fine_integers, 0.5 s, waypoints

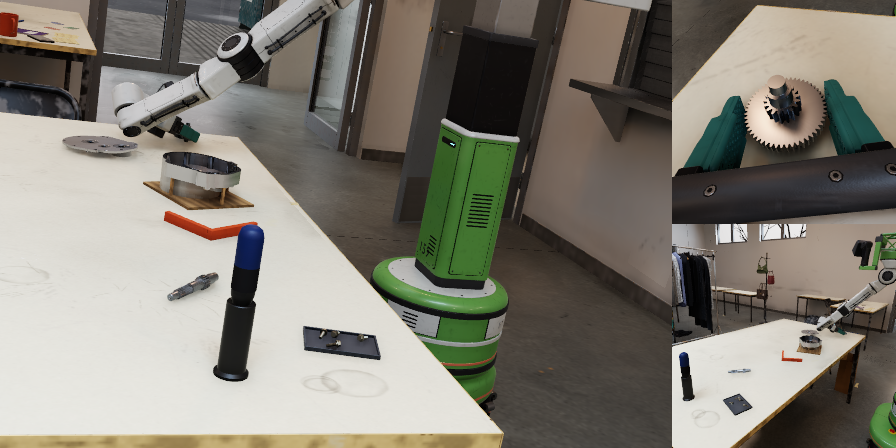R 663 -256 24, -79 -46 -40, -50 86 0, 67. Base. Camera 1095 2284 553, -33 -91 -27, -94 29 17
66310,-25613,2438,5233,-19311,3390,6685,0,0,0

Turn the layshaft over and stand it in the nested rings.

66309,-25752,3558,5437,-19963,3220,5709,3,-9,0
